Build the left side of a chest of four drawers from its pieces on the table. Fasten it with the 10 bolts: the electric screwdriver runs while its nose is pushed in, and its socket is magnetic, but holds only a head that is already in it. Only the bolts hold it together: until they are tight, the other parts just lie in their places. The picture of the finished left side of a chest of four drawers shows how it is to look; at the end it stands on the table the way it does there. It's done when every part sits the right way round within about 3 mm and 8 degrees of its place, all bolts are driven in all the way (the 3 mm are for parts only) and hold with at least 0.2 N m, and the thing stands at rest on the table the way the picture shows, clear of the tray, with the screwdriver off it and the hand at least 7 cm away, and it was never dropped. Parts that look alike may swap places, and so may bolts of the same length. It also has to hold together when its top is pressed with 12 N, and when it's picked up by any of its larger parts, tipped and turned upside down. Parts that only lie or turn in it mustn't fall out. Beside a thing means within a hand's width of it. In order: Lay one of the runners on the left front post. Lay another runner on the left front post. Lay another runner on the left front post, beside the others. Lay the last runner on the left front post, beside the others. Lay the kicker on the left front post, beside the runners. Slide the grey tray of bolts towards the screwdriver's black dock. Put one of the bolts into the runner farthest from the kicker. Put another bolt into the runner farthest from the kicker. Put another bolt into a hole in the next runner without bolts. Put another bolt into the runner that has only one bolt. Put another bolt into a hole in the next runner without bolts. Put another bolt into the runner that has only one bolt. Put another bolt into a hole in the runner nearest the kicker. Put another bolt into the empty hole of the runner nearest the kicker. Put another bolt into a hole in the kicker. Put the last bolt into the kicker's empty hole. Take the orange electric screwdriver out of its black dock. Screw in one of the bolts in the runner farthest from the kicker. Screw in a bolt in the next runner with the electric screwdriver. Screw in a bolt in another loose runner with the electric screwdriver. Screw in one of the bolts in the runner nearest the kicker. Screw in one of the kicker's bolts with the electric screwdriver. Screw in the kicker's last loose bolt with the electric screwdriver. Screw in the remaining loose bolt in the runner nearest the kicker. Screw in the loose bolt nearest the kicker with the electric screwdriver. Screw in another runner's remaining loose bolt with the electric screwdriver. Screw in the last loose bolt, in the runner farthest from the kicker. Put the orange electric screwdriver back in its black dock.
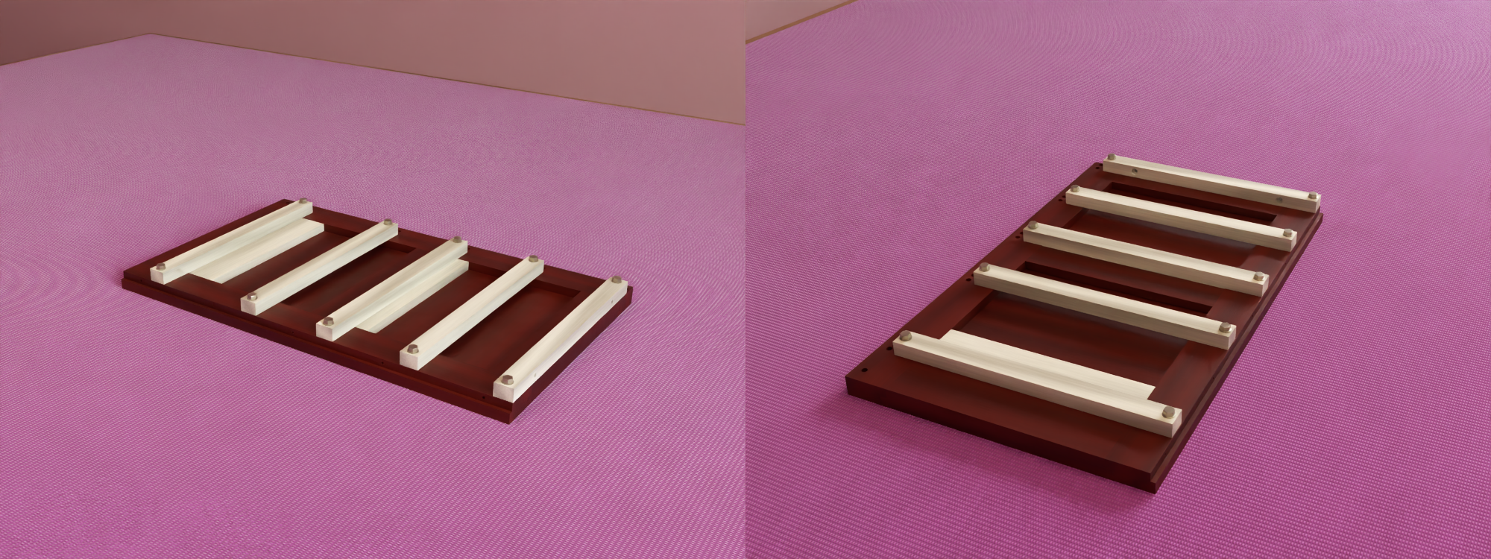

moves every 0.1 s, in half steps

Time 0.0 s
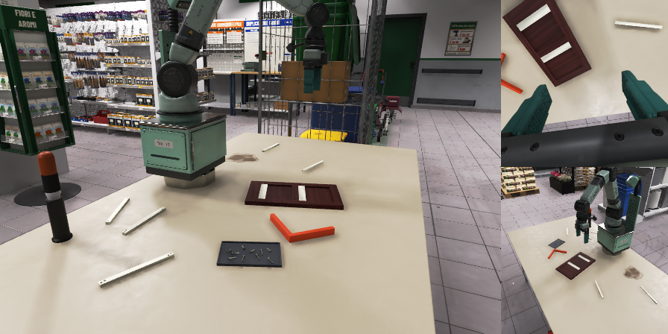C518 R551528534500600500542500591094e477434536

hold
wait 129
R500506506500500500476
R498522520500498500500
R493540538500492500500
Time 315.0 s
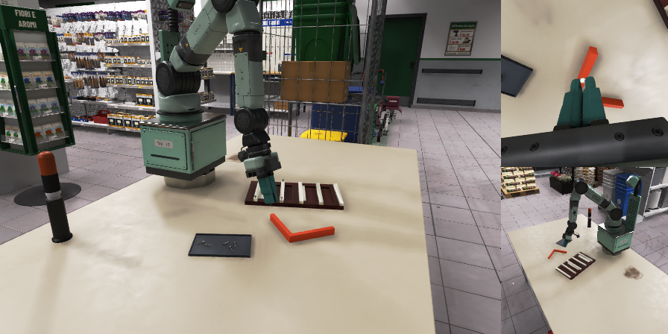C518 R514596458524594476568501573006e489461488

R546498590521480525500
R543498589521482525500
R541498590519482527500
R539498588517482528500
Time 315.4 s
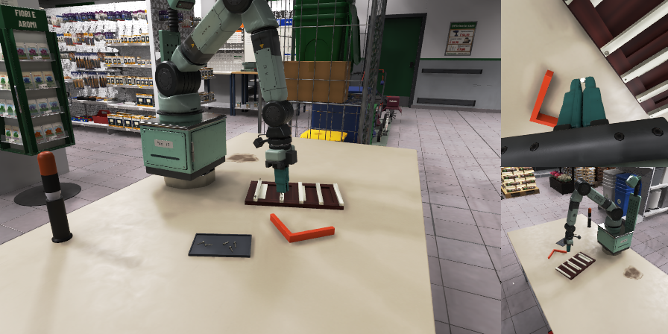C518 R524595479506600495556501583006e496460497

R538498587517482528500
R538496587517482528500
R538494587515480529500
R538494587514480529500
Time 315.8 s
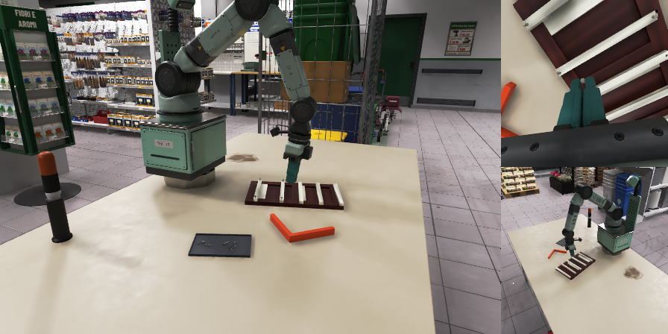C518 R532594498485599506544501590006e504464505

R539492582512482530500
R538496580512482530500e543548530
R539506582512482530500
R535520577510482530500
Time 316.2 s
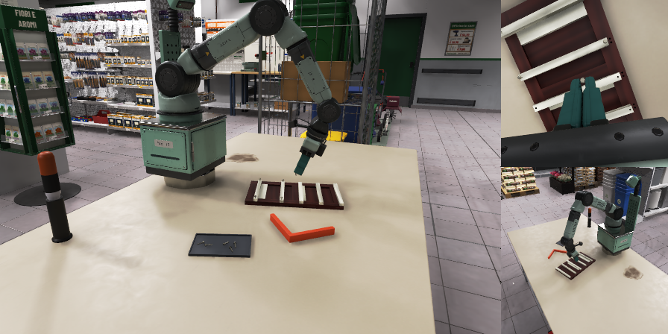C518 R539593513466593511532501595006e514474512

R530534568507482529500
R521540546505488522500
R512540525504494511500
R504526505501498504500
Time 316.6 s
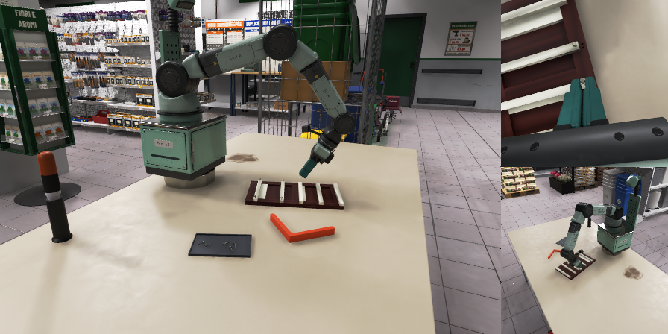C518 R545601525448585511522501598006e523490519

R500512500
hold
hold
R500500500
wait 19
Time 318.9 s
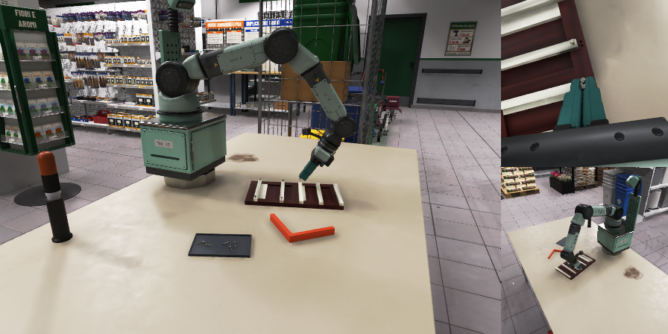C518 R545603525448585510521501598006e523491519

R501504497
R503506495
R503508495
R502506499
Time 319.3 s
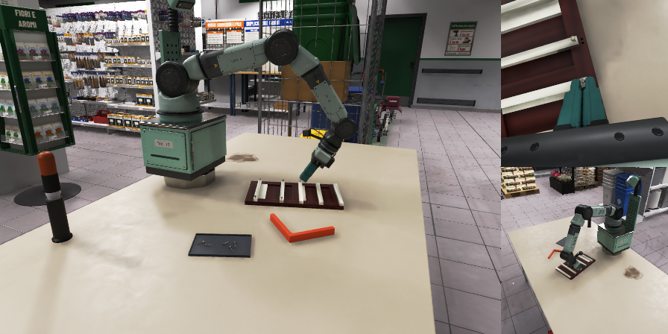C518 R546604525447584510521501598006e523492518

R502506499
R502506499
R500506500
R499506503
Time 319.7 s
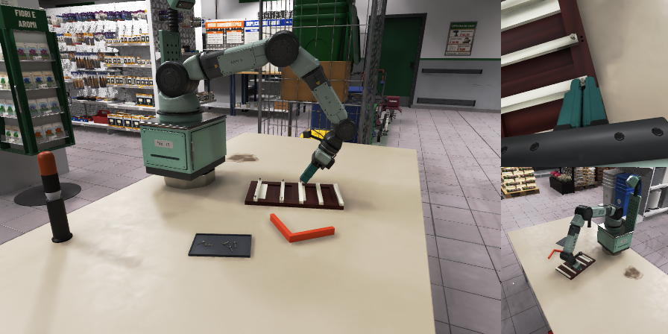C518 R546605525447584510521501598006e524493518

R499508503
R500500500
hold
hold
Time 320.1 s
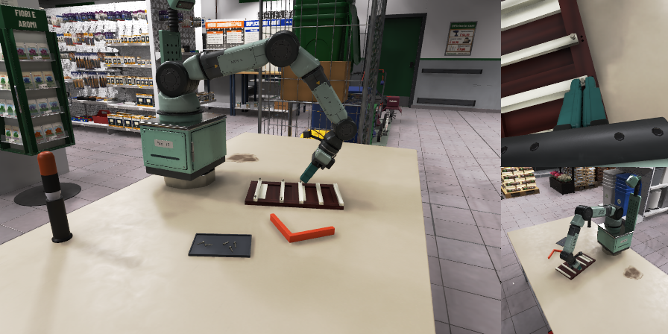C518 R546605525448585510521501598006e524493518

hold
hold
hold
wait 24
R499500503
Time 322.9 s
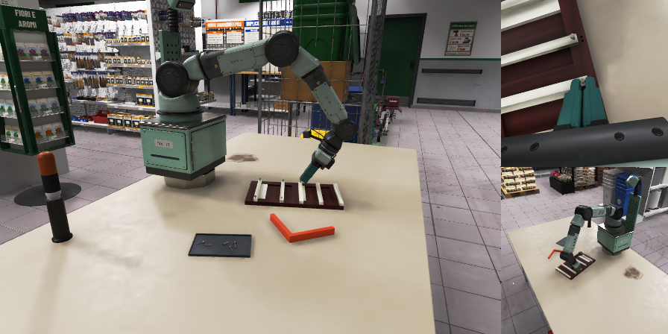C518 R546605525448585510521501598006e524493518

hold
R499500503
R500502500
R500504500
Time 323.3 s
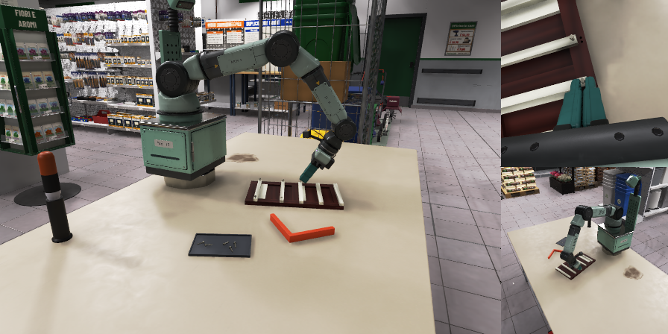C518 R546605525448584510521501598006e524493519

R500506500
R500506500
R500506500
R500504500
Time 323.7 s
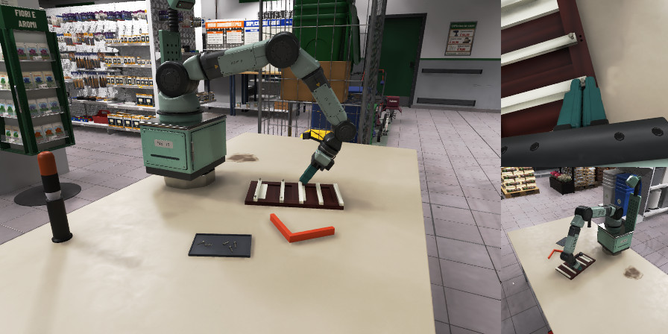C518 R546606525447584510521501598006e524494519

R500504500
hold
R502502499
hold
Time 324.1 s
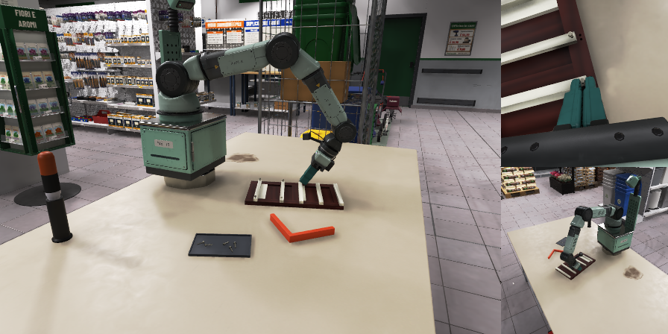C518 R546607525448584510521501598006e524495519

R500500500
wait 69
R500500500500500500514
R500500500500500500508
hold
hold
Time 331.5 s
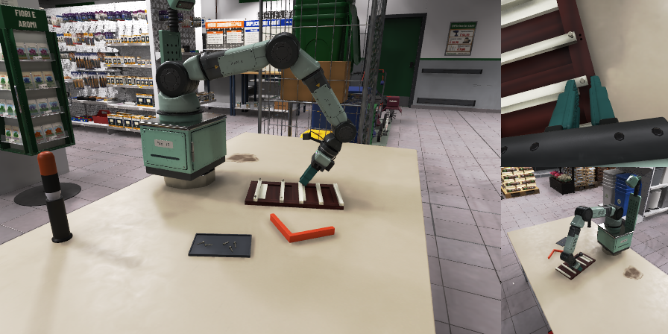C518 R546607525448585510521501598019e524495519

hold
hold
R500496500
R499478496
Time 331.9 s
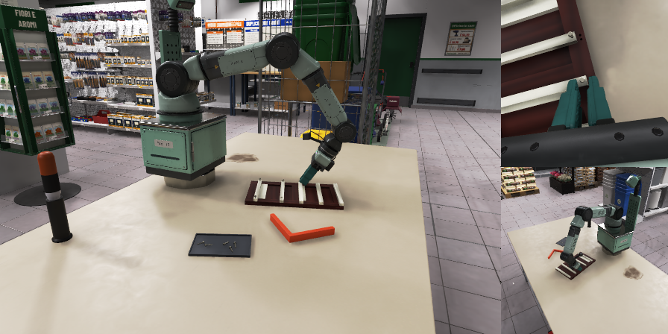C518 R546606525448584510521501598014e524495519

R497456490499502496500
R486448475498510488500
R477454459496518482500
R470468446493524479500
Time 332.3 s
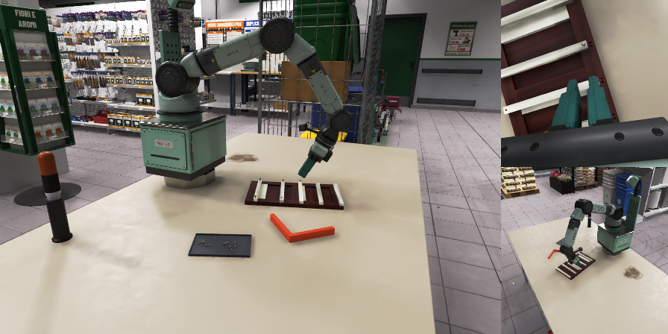C518 R544598521453587512526501597014e519482515

R466482439492526475500
R462492434490526474500
R462498432488524476500
R464502434488524476500
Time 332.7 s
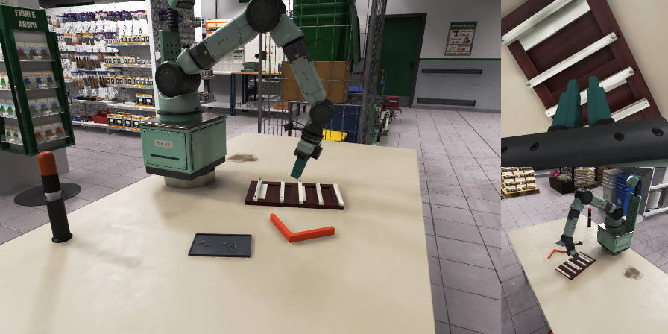C518 R536595507474596512545501589014e509469508

R464504432486526477500
R464504432486526477500
R463504430484526478500
R460504429483526478500
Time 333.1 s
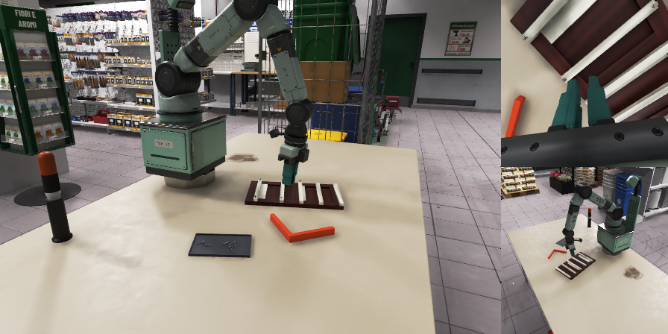C518 R529596494490599507560501580014e502463502

R460502427481526479500
R459502425481524481500
R459504425481524481500
R459504425479526481500
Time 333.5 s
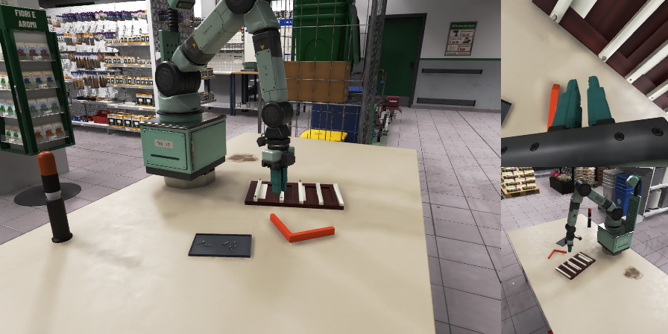C518 R519596477506599492575500566014e497460497

R460502429477526482500
R461500431478524484500
R458500427477526486500
R458500427477526486500
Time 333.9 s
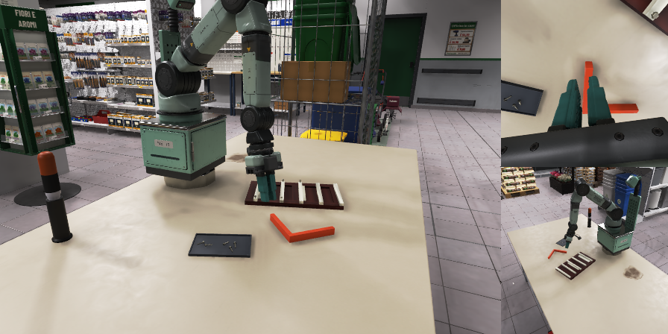C518 R512597463514596477585500553014e495461494

R457502425475526487500
R455502426475526487500
R455502426474524490500
R455502426474524491500
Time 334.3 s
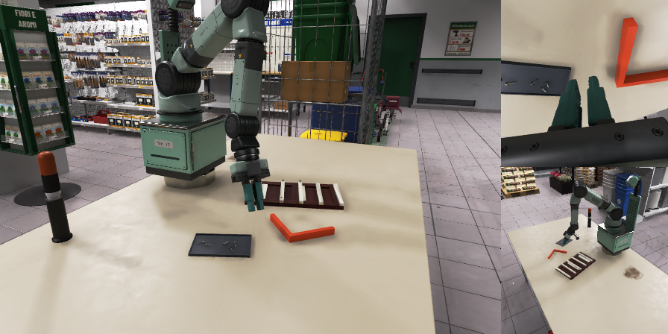C518 R503597447517589457593500536014e495466489

R456506428474526491500
R455512430473526494500
R456518434473524496500
R468528452480518496500
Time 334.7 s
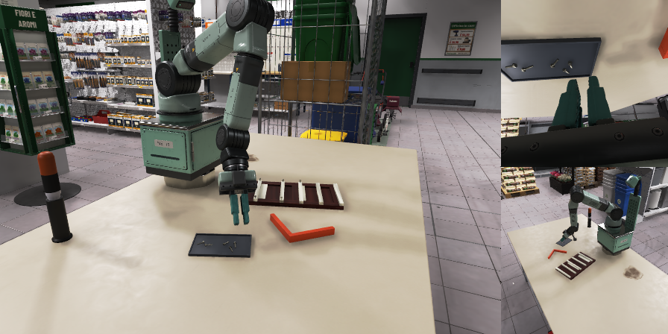C518 R492599431510577437599500516014e499475485

R478536469489510497500e520556483
R489526487496504499500
hold
hold
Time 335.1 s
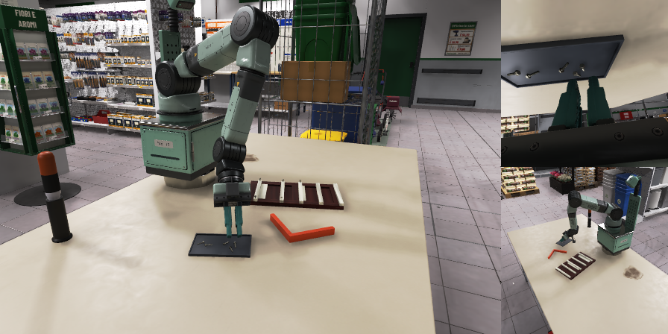C518 R489604427508573432599500511014e501483482

hold
hold
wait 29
R502504499
R502514499
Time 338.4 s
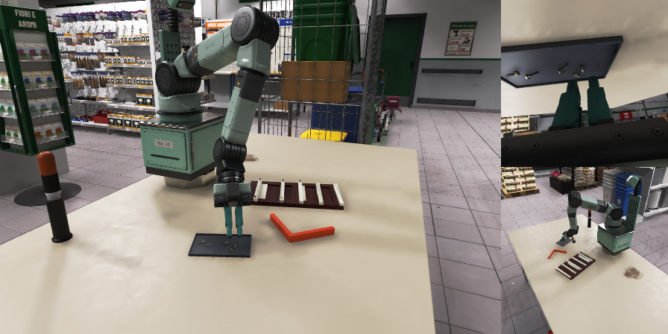C518 R489605427508573432599500511014e502483482

R503520501500498500500
R501518502
R500512500
R501508497
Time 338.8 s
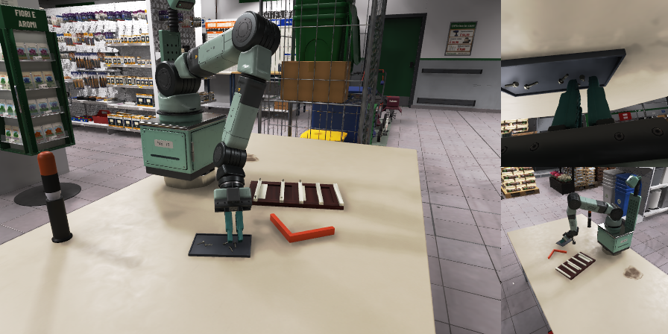C518 R489608427509573432599500512014e502487481

R499506498
R498506501
R498504501
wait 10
R500502500500500500486
